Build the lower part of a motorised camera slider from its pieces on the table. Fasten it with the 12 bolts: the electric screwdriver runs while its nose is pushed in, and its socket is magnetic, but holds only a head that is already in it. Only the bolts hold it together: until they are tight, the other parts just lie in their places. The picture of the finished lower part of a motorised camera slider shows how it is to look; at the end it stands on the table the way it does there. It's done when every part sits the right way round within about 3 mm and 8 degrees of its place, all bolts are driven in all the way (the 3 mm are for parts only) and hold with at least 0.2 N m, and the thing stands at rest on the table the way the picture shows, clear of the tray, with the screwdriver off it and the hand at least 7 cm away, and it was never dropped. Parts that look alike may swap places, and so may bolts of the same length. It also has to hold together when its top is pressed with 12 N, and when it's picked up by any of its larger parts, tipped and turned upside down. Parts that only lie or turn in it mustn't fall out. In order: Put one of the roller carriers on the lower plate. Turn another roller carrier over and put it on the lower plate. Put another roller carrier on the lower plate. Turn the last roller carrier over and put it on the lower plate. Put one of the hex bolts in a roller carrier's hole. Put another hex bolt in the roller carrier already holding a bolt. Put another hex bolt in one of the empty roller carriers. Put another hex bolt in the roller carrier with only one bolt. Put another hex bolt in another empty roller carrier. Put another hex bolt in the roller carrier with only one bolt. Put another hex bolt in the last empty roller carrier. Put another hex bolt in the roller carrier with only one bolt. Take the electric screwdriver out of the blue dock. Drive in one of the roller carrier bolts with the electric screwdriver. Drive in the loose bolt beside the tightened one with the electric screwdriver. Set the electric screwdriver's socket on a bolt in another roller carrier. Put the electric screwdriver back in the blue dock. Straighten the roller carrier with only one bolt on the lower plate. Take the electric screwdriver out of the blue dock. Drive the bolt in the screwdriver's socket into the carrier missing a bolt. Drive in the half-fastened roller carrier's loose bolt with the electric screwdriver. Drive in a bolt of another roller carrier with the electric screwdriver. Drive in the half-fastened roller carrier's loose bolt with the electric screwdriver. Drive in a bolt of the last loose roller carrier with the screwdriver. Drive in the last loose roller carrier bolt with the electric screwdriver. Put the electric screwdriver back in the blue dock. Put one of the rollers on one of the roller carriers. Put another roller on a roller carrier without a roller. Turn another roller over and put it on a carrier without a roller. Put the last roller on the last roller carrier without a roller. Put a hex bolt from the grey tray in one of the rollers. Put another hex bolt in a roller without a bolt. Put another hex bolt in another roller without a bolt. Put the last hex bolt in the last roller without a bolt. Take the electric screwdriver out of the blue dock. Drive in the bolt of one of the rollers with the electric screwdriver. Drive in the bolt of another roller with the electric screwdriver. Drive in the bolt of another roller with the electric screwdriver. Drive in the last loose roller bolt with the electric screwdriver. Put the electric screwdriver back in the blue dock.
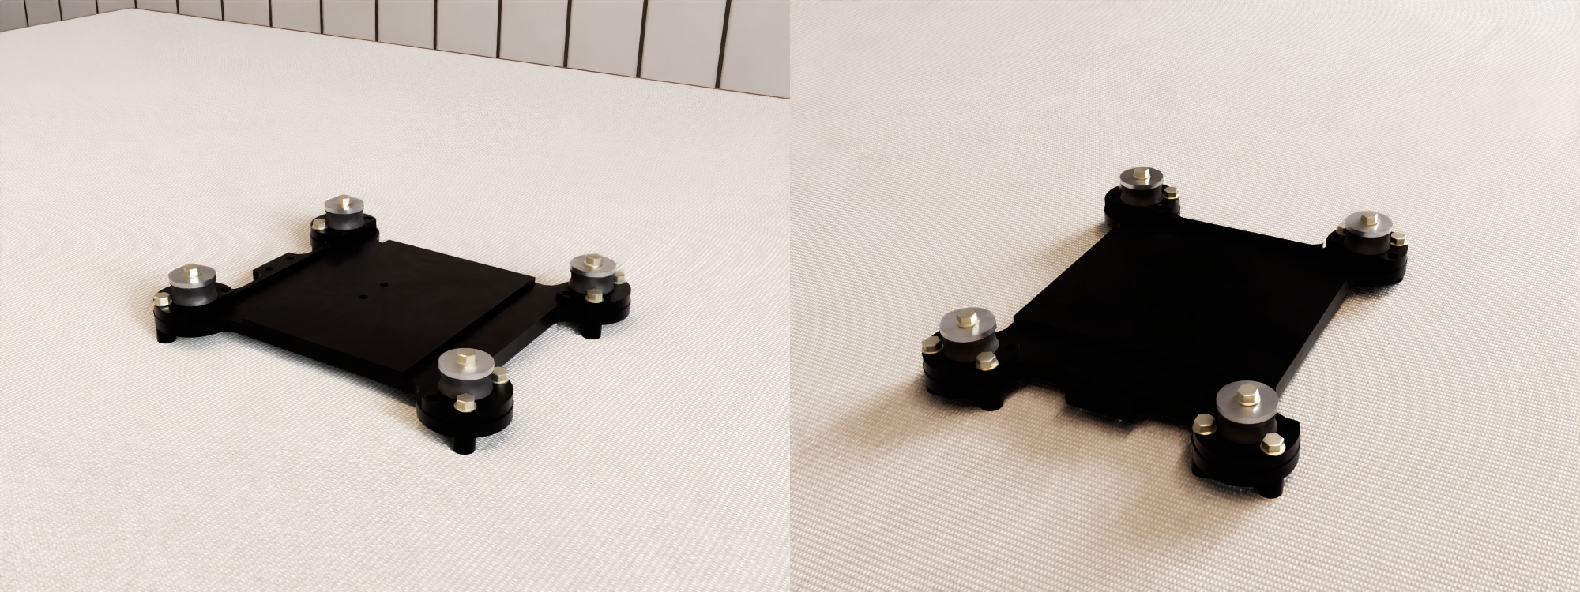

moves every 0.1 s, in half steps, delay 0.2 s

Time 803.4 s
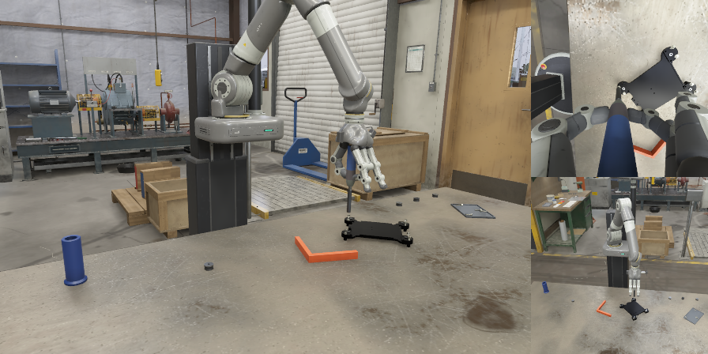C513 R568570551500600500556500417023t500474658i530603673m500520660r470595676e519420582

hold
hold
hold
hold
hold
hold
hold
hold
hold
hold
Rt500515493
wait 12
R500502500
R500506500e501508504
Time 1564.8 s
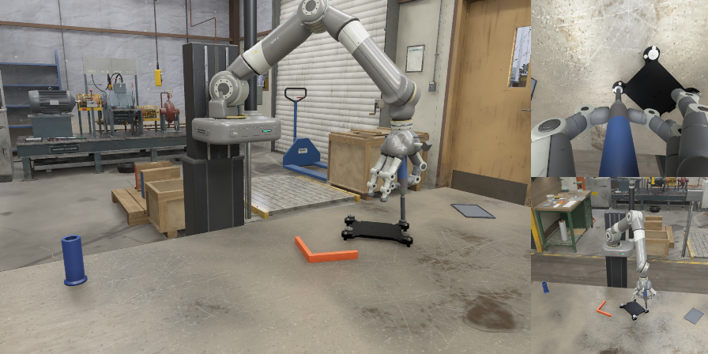C513 R603572536513599505409514460022t500475657i530594676m500520659r470594676e541441586

R474518488511500475500
R474518488512502477500
R474514488510502478500
R477510491509500479500
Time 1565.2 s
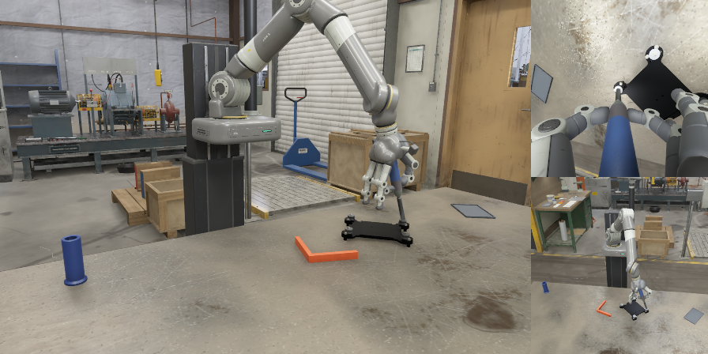C513 R598573533532594513414535463022t500474657i530594676m500520659r470594676e529435570

R485500494504500486500
R496492498
R501490502
R500488500
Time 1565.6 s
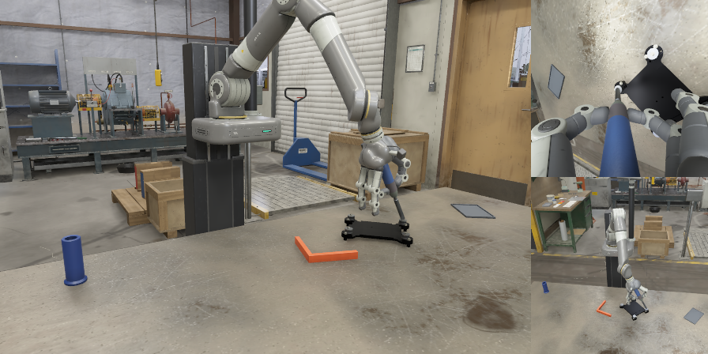C513 R594573532542589517418545464023t500474657i530594676m500520660r470594676e521433562

hold
R500496500
hold
hold
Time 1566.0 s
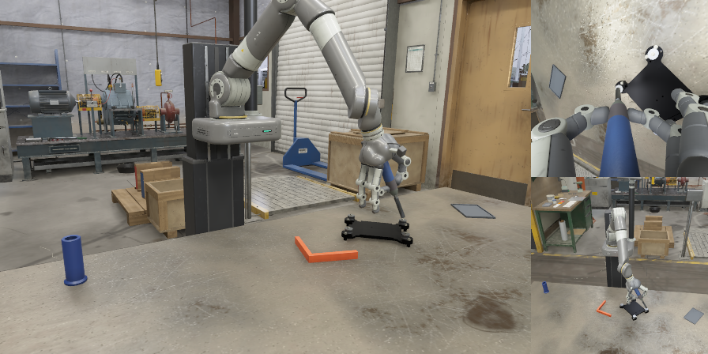C513 R595572532541590516418544464023t500474657i530594676m500520660r470594676e521433563

R499498498
hold
hold
hold
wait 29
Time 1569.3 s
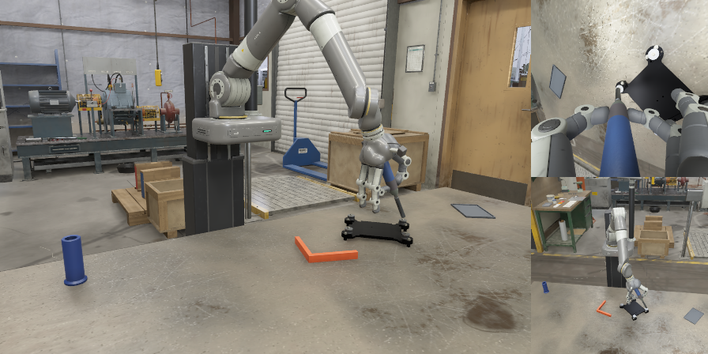C513 R595572532541590516418544464023t500474657i530594676m500520660r470594676e521433563

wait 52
R500496500501500502500
R508484504498500510500
R514470507493500519500
R501452504488498523500
R475442492488498523500
R445444478493498516500
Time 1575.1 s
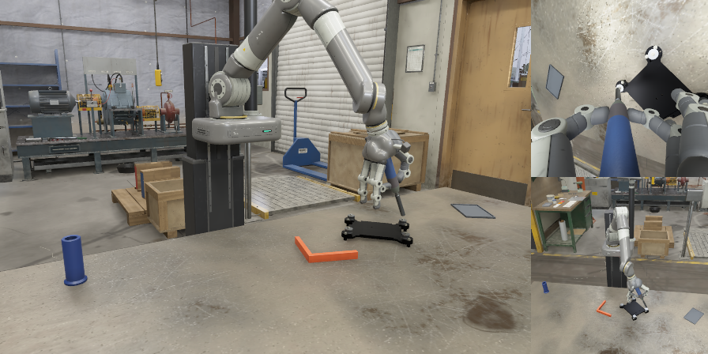C513 R596567533533593514414536463023t500474657i530594676m500520660r470594676e525430573

R425452470496496508500
R415456467498494504500
R415454470501496504500
R415456470500496506500
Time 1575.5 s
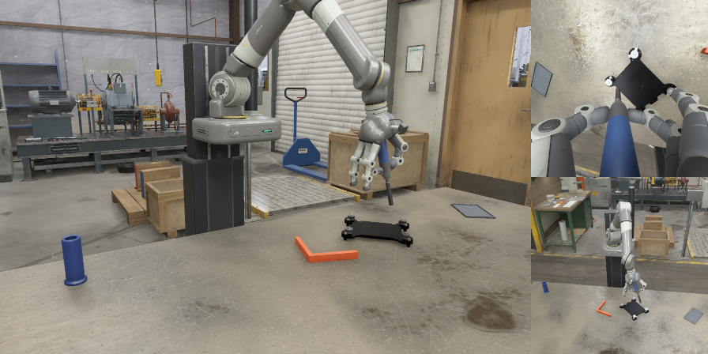C513 R583556528523597509412525459023t500474657i530594676m500520660r470594676e517422578

R413460466498496504500
R412462467498496504500
R411466465500496506500
R409472467500494506500
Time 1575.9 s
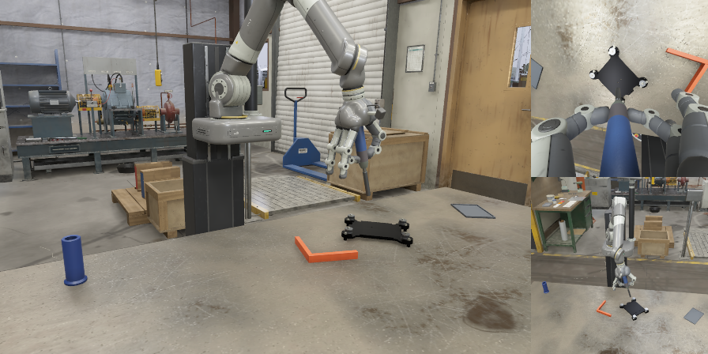C513 R567548522521597509413523457023t500474657i530594676m500520660r470594676e509417579

R408474465
R408478465500496503500
R408480465498494504500
R408486465500496506500
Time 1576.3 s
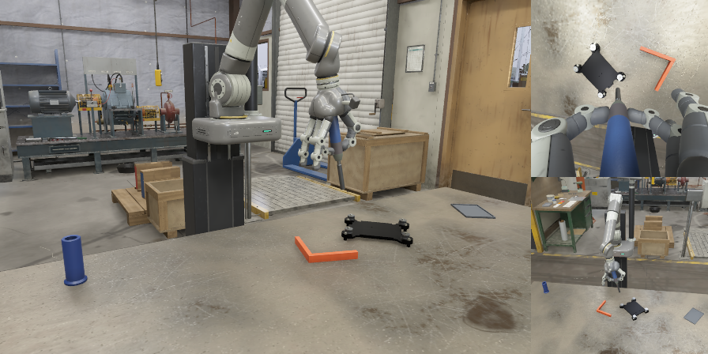C513 R544541514519598509414520453023t500474657i530594676m500520660r470594676e497413579

R406490467500496506500
R405494465498496504500
R405496465498496504500
R408498465498494504500
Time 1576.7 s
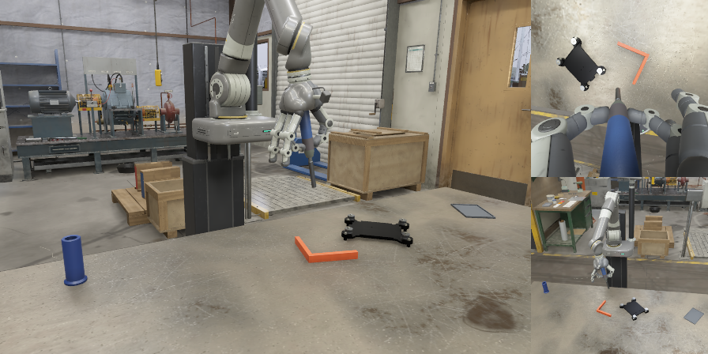C513 R526538507516598508415518450023t500474657i530594676m500520660r470594676e493412578

R408498465498496504500
R406500467498496504500
R406500467498496504500
R408500465498496504500
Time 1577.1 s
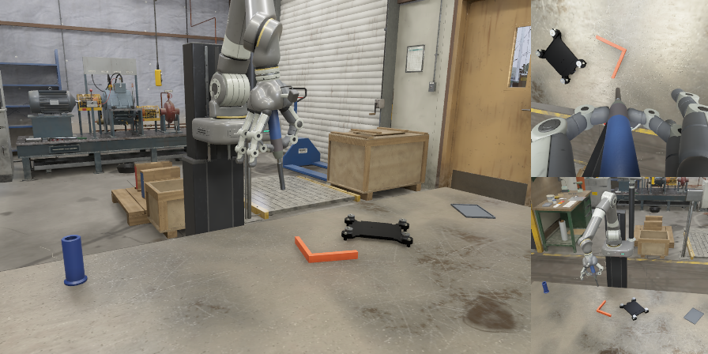C513 R502538499513599507417515447023t500474657i530594676m500520660r470594676e487412573

R409498464497496505500
R408498465497496505500
R406498467498496504500
R406498467497496503500
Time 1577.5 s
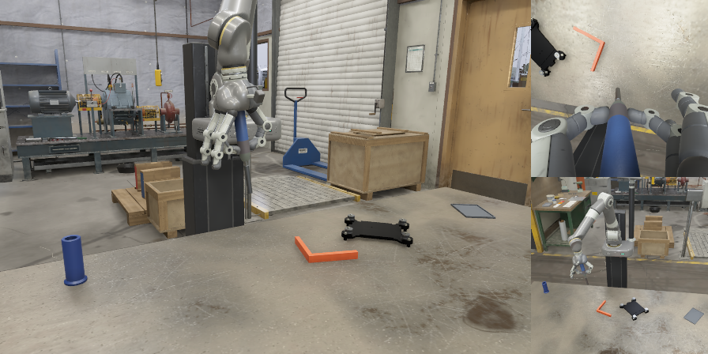C513 R484538492510599506418512444023t500474657i530594676m500520660r470594676e485413568

R409500467497496503500
R409500467498496504500
R406500467498496504500
R405500465495496504500
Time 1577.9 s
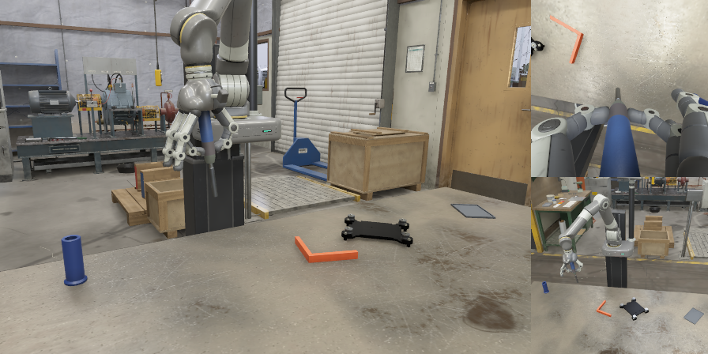C513 R460539484508600505420509441023t500474657i530594676m500520660r470594676e479418559

R405502465495496504500
R408504465497496503500
R408504465498496504500
R406504467497496505500
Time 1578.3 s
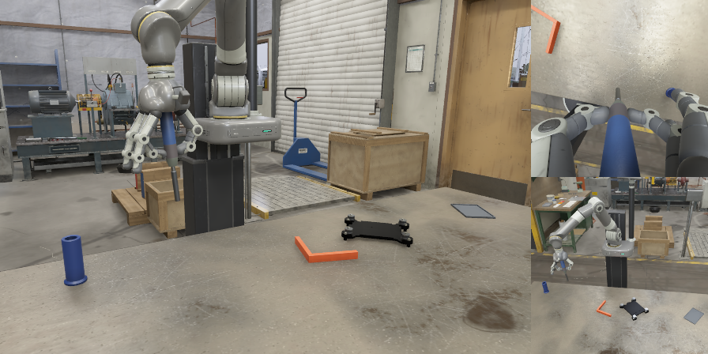C513 R441539477506600504422507438022t500474657i530594676m500520660r470594676e473421552

R408506468495494504500
R408508468495494504500
R408508465
R408508465495498504500
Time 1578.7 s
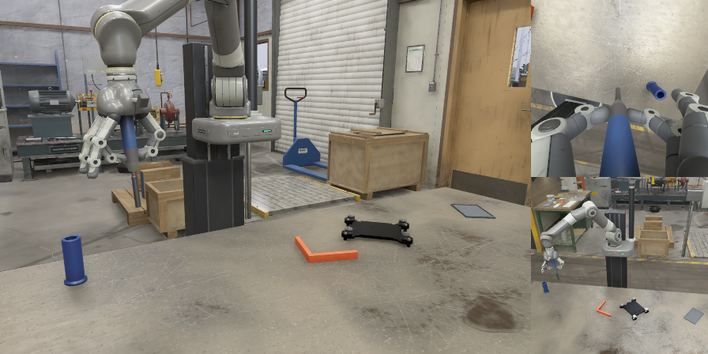C513 R421541469503600503424504435022t500474657i530594676m500520660r470594676e465428543

R409510467495496504500
R417508470497496503500
R431506474497496503500
R455504483
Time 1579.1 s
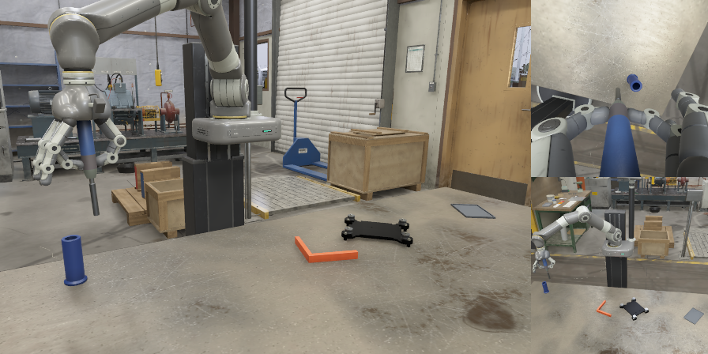C513 R400543462501600501426501433022t500474657i530594676m500520660r470594676e454438535

R475500492
R492498496497500503500
R497498500
hold
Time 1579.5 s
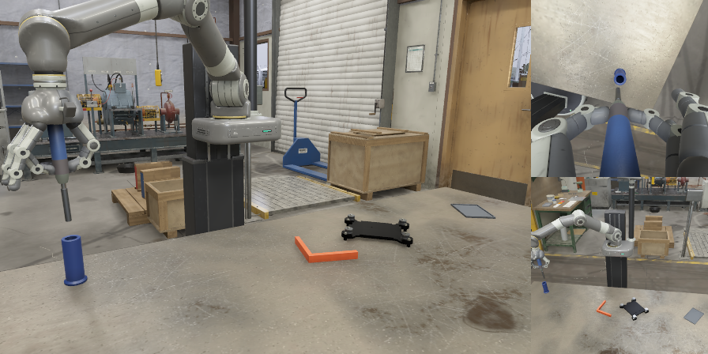C513 R388545457500600500427500431022t500474657i530594676m500520660r470594676e446445532

hold
hold
hold
hold
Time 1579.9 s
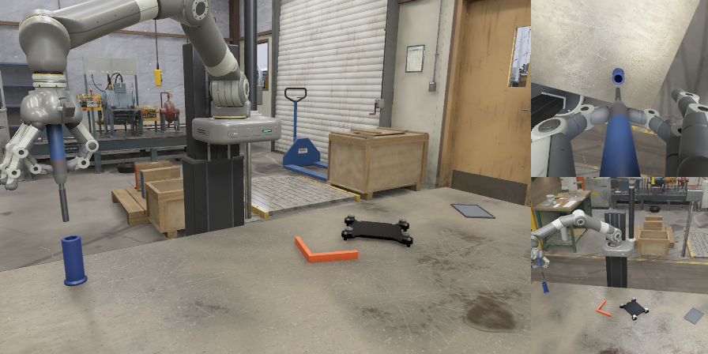C513 R388544457499600499427499431022t500474657i530594676m500520660r470594676e447444532

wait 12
R503502497
R509508492
R515514487
R517518483
R516524484497500500500
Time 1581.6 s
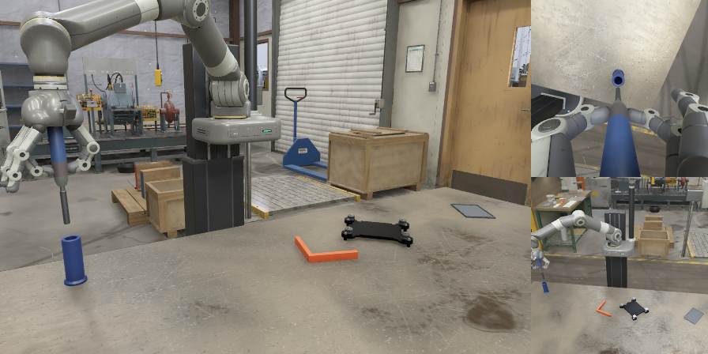C513 R389546456499600499427499431022t500474657i530594676m500520660r470594676e447445532

R511534491
R506542498
R502548499
R500550500
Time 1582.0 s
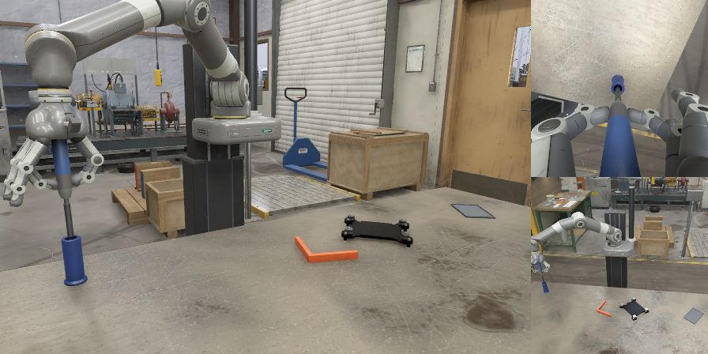C513 R392554453500600498427498431022t500474657i530594676m500520660r470594676e447449529

R501550502
R501546502e504522486
R501544502
R500538500
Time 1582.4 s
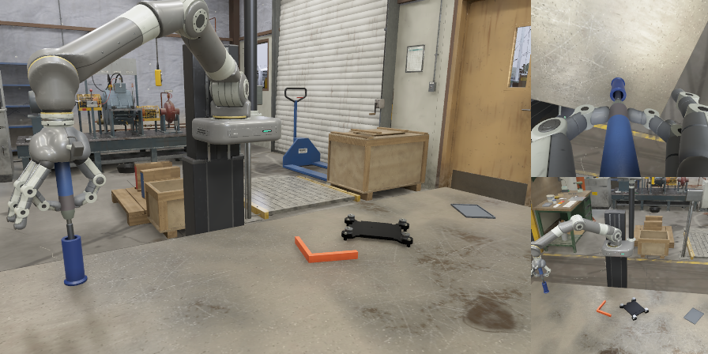C513 R392566454500600498427499432022t500474657i530594676m500520660r470594676e447454526

R498528501
R500514500
hold
hold
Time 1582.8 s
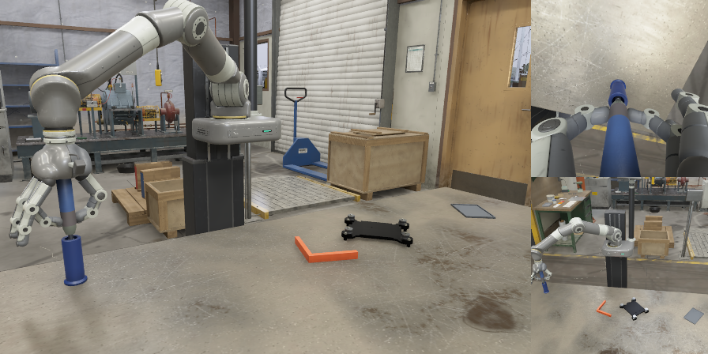C513 R392573453500600498427498432022t500474657i530594676m500520660r470594676e446458524

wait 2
R500500500
R500504500
R500506500
R500506500
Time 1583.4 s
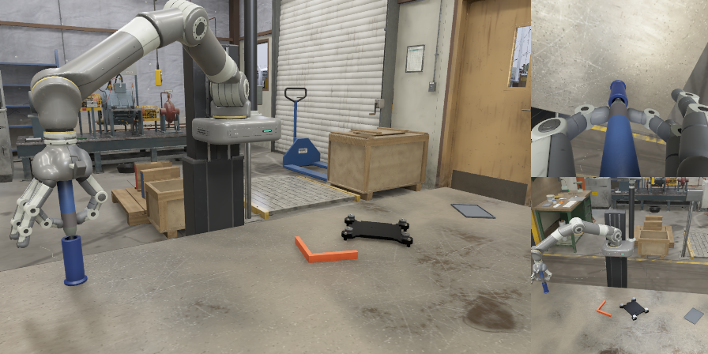C513 R392573453500600498427498431022t500474657i530594676m500520660r470594676e446458524

R500506500
R498506501
R500508500
R501508502
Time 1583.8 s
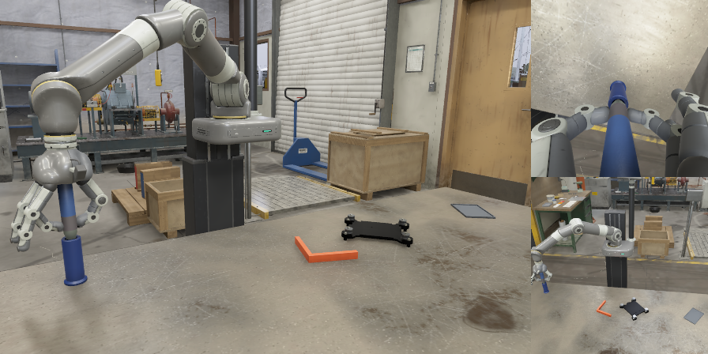C513 R392575453500600498427498431022t500474657i530594676m500520660r470594676e446459523

R501504502
R500502500
R500500500
hold
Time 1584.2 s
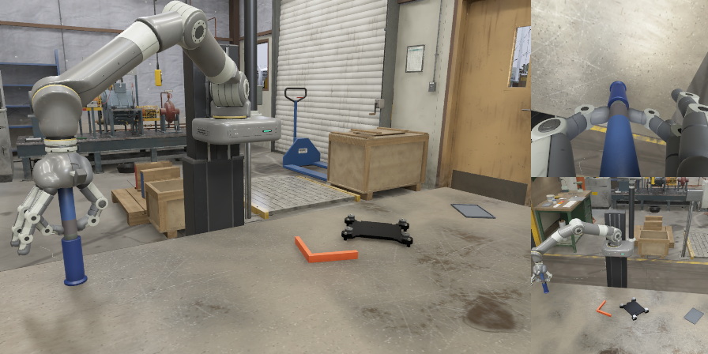C513 R392577453500600498427498431022t500474657i530594676m500520660r470594676e446460523

hold
R500500500t500509496m500484492
Rt500502499m500497499
Rt500499500m500501500
Rt500498500m500502500
Rt500497500m500503500
Rt500494501i500506498m500507500r500506497
Rt500488502i500515492m500512499r500516491
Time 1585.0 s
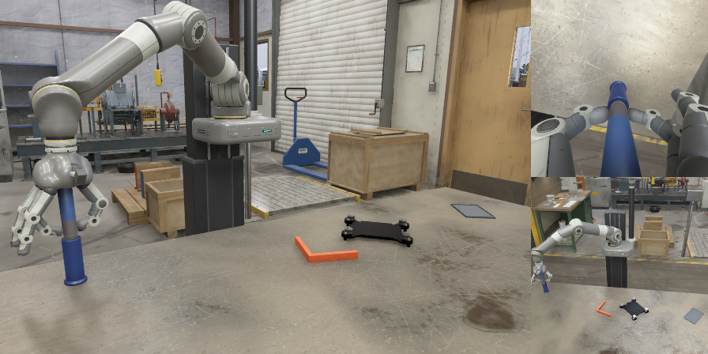C513 R392577453500600498427498431028t500472657i530594676m500523660r470594676e446460523

Rt500492501i500517491m500509500r500517491
Rt500496500i500516490r500516490
Rt500500499i500514490r500513491
Ri500513490r500512491
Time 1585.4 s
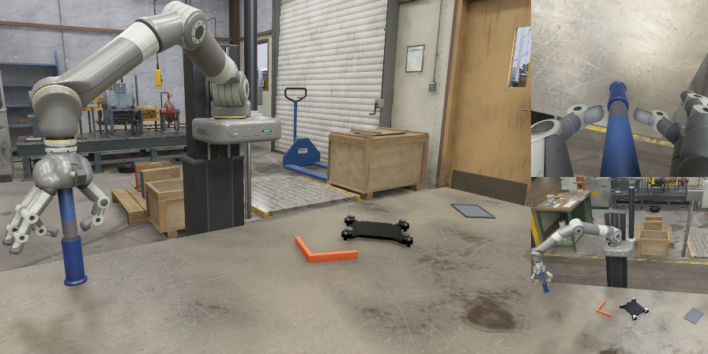C513 R392577453500600498427498431046t500463658i530611667m500533660r470611667e446460523

Rt500501500r500509493
Rr500506495
Ri500502498
hold
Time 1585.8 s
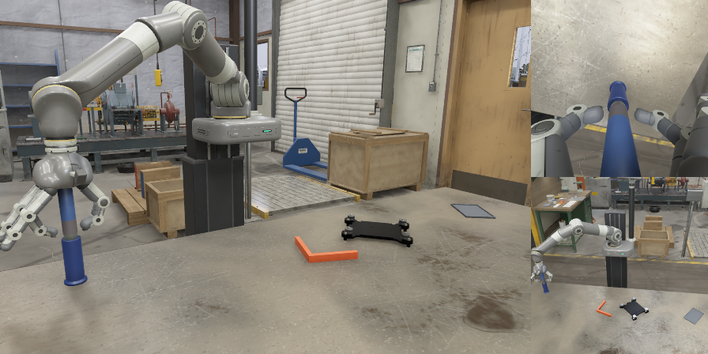C513 R392577453500600498427498431046t500464658i530623658m500533660r470623658e446460523

Ri500501499
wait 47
R500496500
R500484500
R501470502
R501460502
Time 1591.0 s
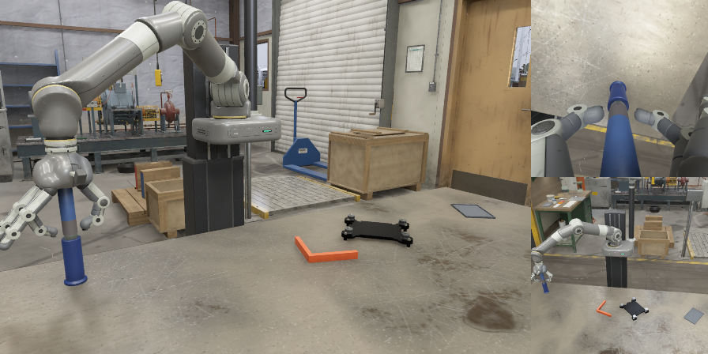C513 R392576453500600498427498431046t500464658i530625657m500533660r470624657e446459523

R500454500
R500452500
R502452499
R502454499
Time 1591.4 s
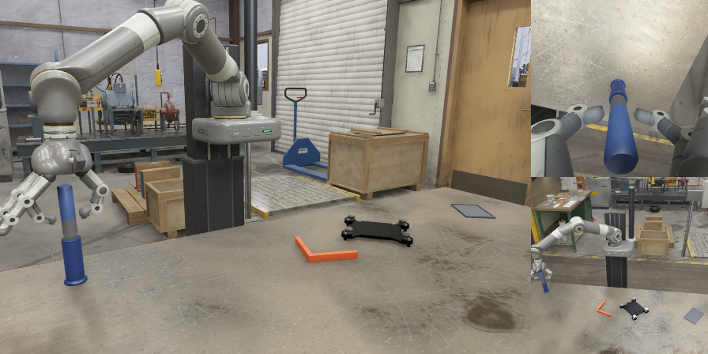C513 R392567453499600498427498432046t500464658i530625657m500533660r470624657e447454526

R499454498
R498454501
R500452500
R500452500
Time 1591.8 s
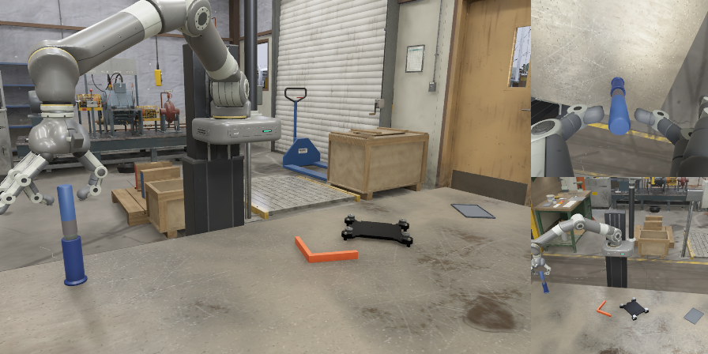C513 R392557453499600498427498431046t500464658i530625657m500533660r470624657e448449528

R500452500
R500444500
R501444502t500497504m500506507
R502454499t500493509m500507509
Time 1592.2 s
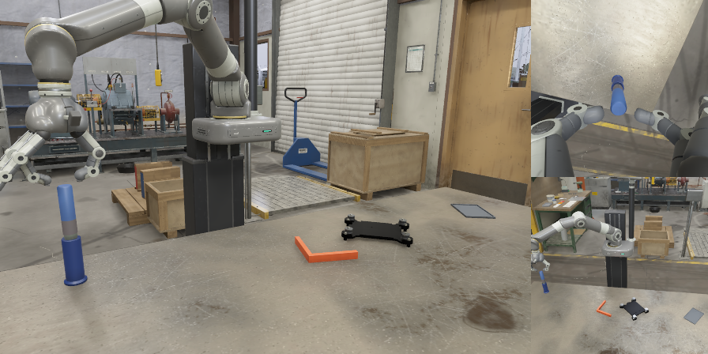C513 R392546453499600498427498432046t500464658i530625657m500533660r470624657e449445531

R500472500
R500488500
Rt500497503
Rt500497502
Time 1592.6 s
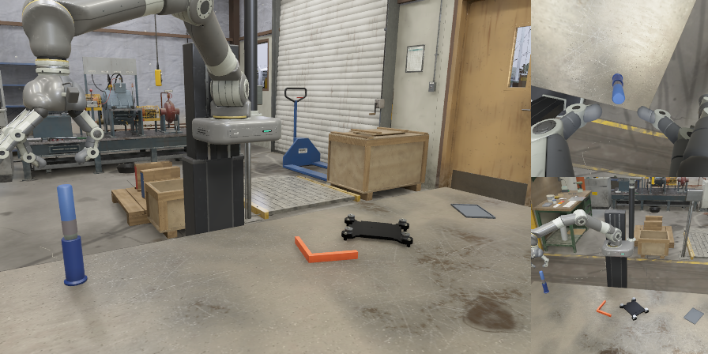C513 R392537453499600498427498431058t500459665i530625657m500540668r470624657e449443532

Rt500500499
hold
hold
hold
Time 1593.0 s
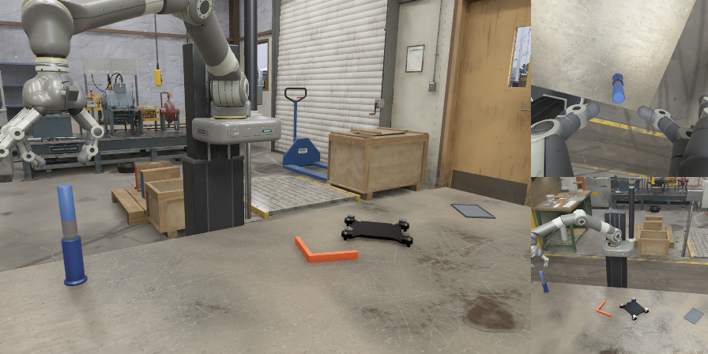C513 R392537453500600498427498432062t500455669i530625657m500540669r470624657e449443532

hold
hold
hold
hold
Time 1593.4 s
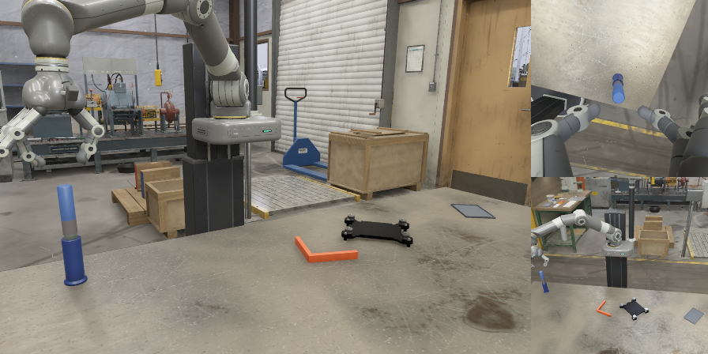C513 R392537453500600498427498432060t500457667i530625657m500540669r470624657e449443532

hold
hold
hold
hold
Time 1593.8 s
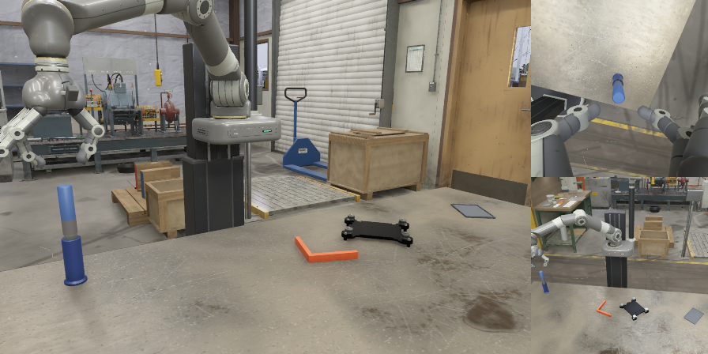C513 R392537453500600498427498432060t500457667i530625657m500540669r470624657e449443532

done
